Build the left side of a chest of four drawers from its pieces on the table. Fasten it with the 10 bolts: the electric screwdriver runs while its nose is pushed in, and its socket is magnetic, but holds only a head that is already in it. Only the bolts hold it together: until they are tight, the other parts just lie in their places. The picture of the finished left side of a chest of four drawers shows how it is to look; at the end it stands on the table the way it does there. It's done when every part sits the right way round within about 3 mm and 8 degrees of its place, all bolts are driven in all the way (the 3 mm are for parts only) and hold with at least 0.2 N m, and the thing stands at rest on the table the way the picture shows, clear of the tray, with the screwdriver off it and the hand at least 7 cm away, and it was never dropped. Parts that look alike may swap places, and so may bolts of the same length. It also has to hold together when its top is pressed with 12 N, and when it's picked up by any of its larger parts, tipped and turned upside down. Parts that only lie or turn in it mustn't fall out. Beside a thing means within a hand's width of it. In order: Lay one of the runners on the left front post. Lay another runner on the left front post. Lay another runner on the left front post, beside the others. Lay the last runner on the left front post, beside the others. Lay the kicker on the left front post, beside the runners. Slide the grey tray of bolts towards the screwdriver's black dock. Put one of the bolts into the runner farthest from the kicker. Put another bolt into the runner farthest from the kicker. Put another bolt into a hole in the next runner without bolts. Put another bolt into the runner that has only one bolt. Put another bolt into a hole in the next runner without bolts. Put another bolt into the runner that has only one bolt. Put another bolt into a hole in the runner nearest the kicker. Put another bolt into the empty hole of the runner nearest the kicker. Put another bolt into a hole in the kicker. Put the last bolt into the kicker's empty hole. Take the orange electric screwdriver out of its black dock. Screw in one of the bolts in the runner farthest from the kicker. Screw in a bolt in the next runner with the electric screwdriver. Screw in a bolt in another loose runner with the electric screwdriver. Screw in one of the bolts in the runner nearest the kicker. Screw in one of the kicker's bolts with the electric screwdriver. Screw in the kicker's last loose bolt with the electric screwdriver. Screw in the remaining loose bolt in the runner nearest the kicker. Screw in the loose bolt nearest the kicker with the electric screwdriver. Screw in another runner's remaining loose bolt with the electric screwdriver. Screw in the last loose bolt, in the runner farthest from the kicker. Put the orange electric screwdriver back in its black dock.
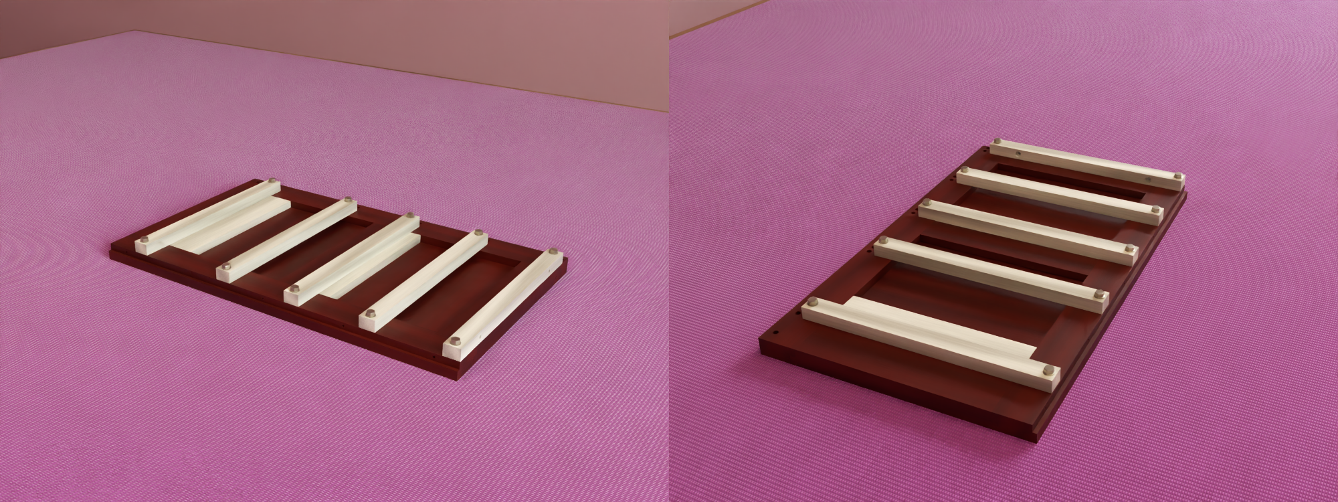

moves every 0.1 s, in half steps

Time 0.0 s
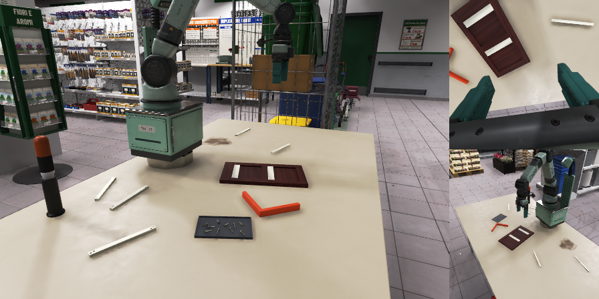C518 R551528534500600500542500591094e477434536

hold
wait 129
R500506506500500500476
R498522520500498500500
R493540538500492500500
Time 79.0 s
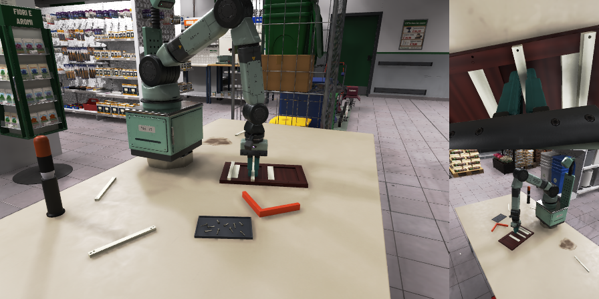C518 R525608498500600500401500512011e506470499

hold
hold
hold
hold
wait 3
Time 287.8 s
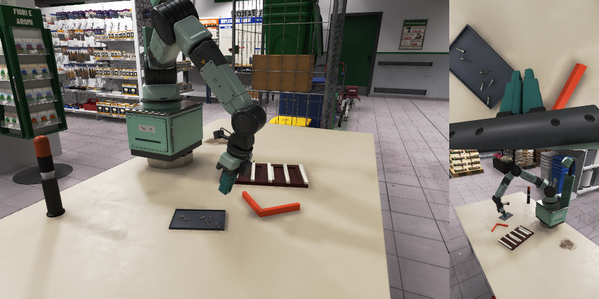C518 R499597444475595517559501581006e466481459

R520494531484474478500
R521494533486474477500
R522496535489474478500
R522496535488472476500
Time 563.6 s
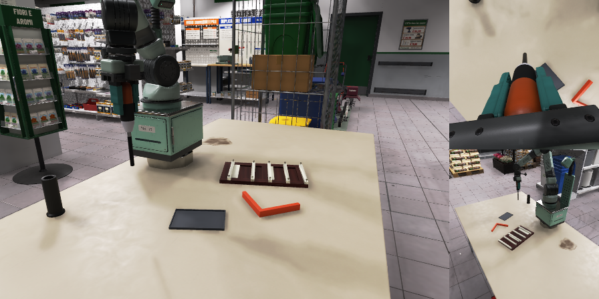C518 R434538440495600503557500582036e410437503

R613516525501486497500
R610516534501488497500e534502476
R606518542500488500500
R601518552500486500500
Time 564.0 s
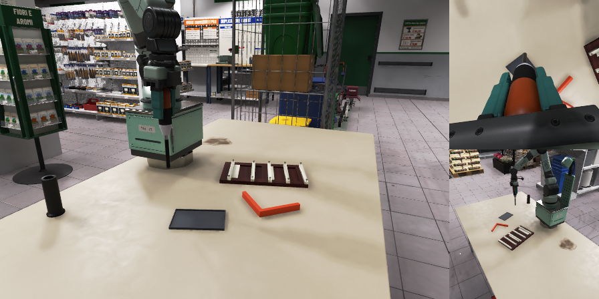C518 R457542447495600503549500587036e418437498

R591516561500486500500
R584516568499488498500e539494496
R582516573499488498500
R579518578500488500500
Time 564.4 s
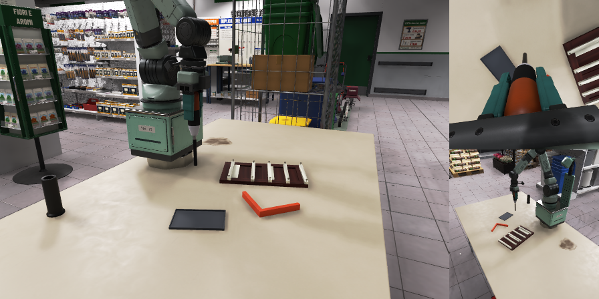C518 R478547463495600502539500592036e427436497

R581518581500488500500
R576518581502490499500
R576524581502490499500e553508483
R575532577
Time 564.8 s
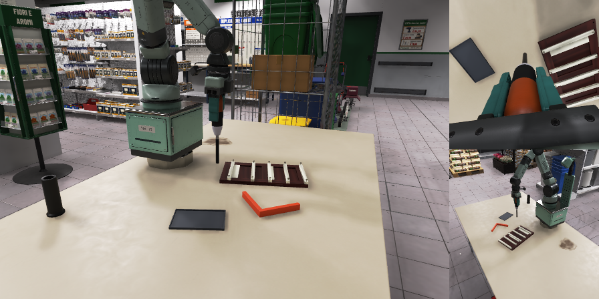C518 R494552480495600502532500595036e439436495

R566548567500496500500
R553556554500496500500
R529550531
R512538511
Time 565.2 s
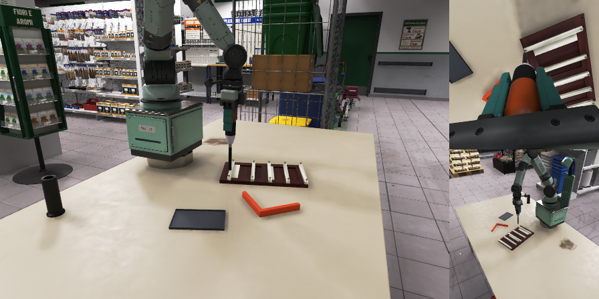C518 R503563489494600502531500595036e453441489

R500518500
hold
R499498498
hold
R500498500
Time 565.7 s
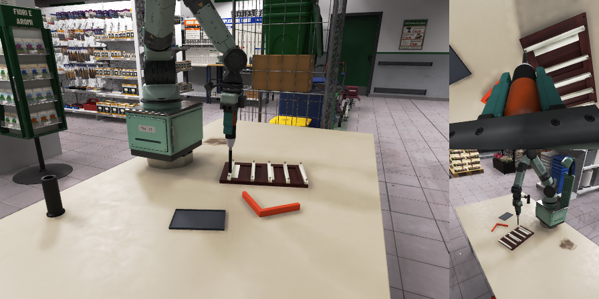C518 R503565489495600502531500595036e455443488

hold
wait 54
R497504503
R494512506
R494514506
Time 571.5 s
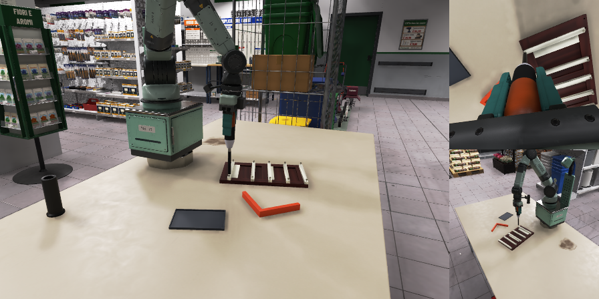C518 R502567490495600502531500595036e456443488

R497508503
hold
R500500500
R500502500
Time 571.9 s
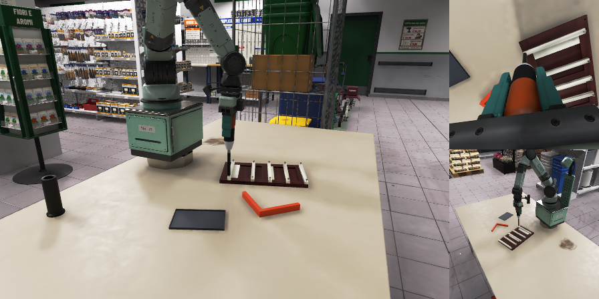C518 R502568490495600502531500595036e456443487

R500502500
R500502500
hold
hold
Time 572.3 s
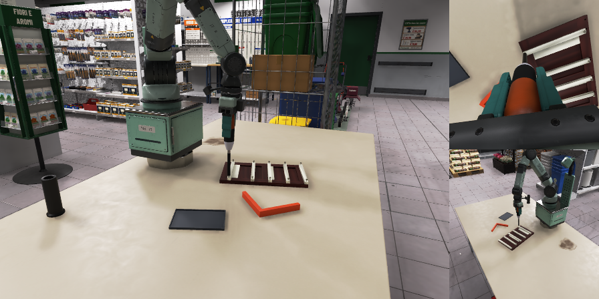C518 R502568490495600502531500595036e457443487

hold
hold
hold
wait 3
Re530480543
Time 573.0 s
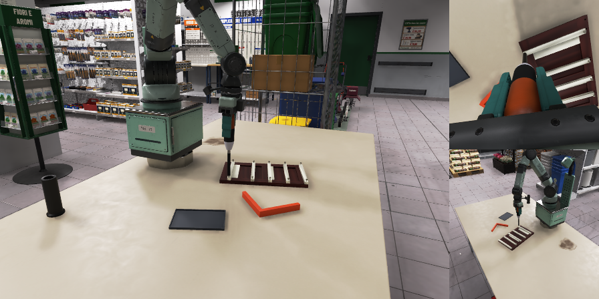C518 R502568490495600502531500595036e457443487

hold
hold
hold
R500496500
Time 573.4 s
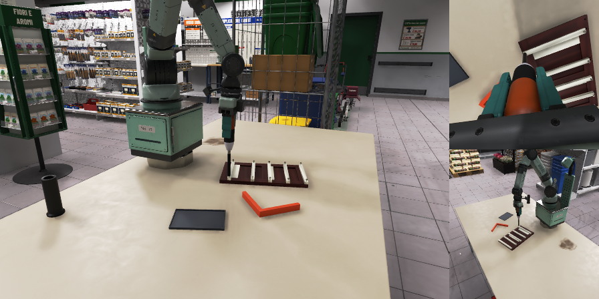C518 R502568490495600502531500595036e460441492

R500494500
R500492500
hold
hold
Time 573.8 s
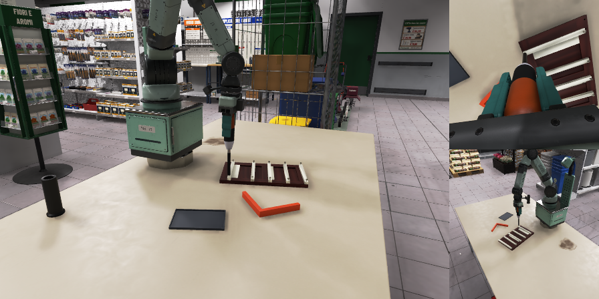C518 R502567490495600502531500595036e460441493

hold
hold
hold
hold
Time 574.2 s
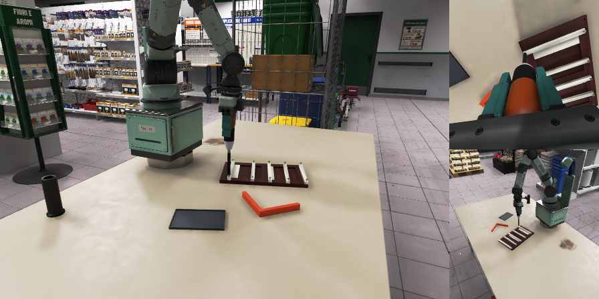C518 R502567490495600502531500595036e460441493

hold
hold
hold
R499500498
